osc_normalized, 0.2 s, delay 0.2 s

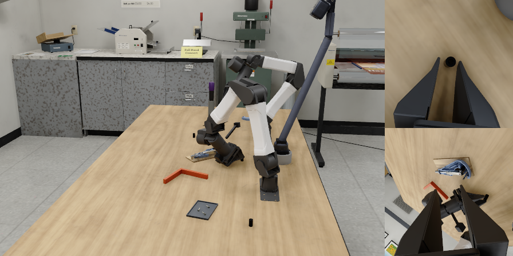R 266 -213 214, 41 47 -78, -72 -36 -59, 30. L 177 27 27, -48 -43 -77, -70 71 3, 24. Camera 153 1757 693, 13 -95 -30, -99 -14 0

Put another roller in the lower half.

[0.000, 0.000, 0.000, 0.000, 0.000, 0.000, 0.21, -0.001, 0.001, -0.002, 0.002, 0.003, 0.000, 0.93]
